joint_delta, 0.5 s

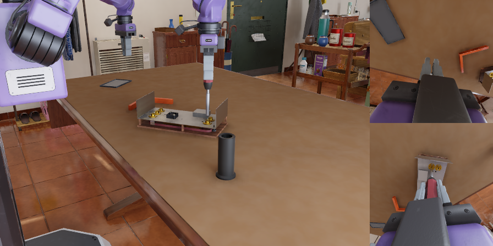R joints 150 -3 1 94 20 -66 51, 535 -228 939, 0 0 -100, -54 -84 0, 28. L joints 158 44 15 108 -28 -79 59, 471 328 943, -1 0 -100, 20 -98 0, 9. Torso joints 662. Base. Camera -7 -1072 1155, 45 82 -35, 88 -48 -2

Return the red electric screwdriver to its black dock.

R566524478503512422513472 L501500500501500500500501 B500500500
